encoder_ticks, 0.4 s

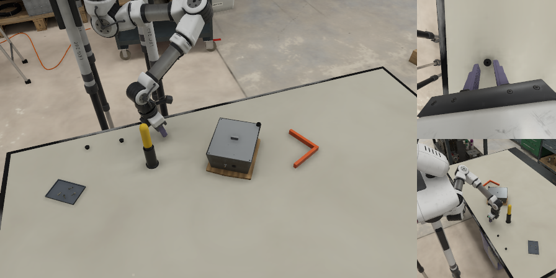R joints -66 103 119 132 101 76 4, 553 95 30, -9 24 -97, 94 34 0, 30. Torso joints 646. Base. Camera 1526 21 954, -67 18 -72, 30 95 -4
1303,3215,3397,3552,3198,2912,2090,30,646,0,0,2048

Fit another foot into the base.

1313,3199,3417,3536,3217,2905,2087,30,646,0,0,2048
